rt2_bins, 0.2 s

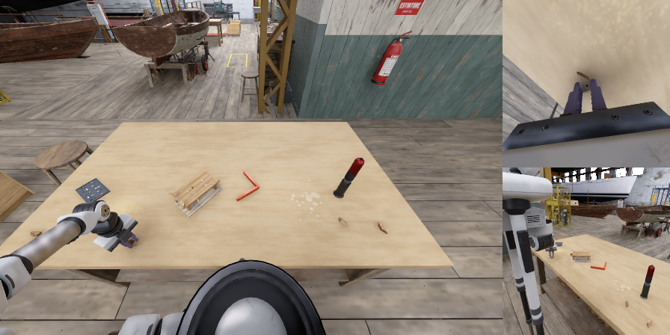R 492 461 17, 0 0 -100, 93 -37 0, 16. Base. Head 0 46. Camera 250 0 682, 69 0 -72, 0 -100 0

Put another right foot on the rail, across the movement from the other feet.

0 128 128 128 128 128 128 237 128 128 128 128 128
